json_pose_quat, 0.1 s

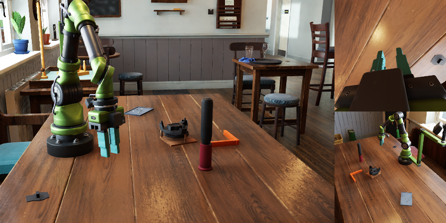R 159 -325 112, 5 -5 -100, -71 -71 0, 27. Camera 201 -1313 489, 12 96 -26, 99 -12 0
{"arm": {"position": [0.159, -0.325, 0.112], "rotation": [0.013, 0.923, -0.382, 0.035], "gripper": 0.027}}

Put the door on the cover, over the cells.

{"arm": {"position": [0.112, -0.343, 0.112], "rotation": [0.013, 0.899, -0.438, 0.024], "gripper": 0.024}}
